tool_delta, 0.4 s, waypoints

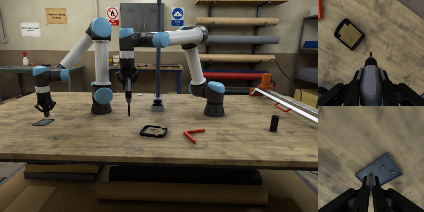R -711 436 1304, -4 99 10, -72 4 -69, 2. L -167 226 1164, 1 100 0, -89 1 -46, 31. Camera 1260, 0 28 96, 100 -1 0

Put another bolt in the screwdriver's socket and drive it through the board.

R603453492513528459498 L499508515499500500490
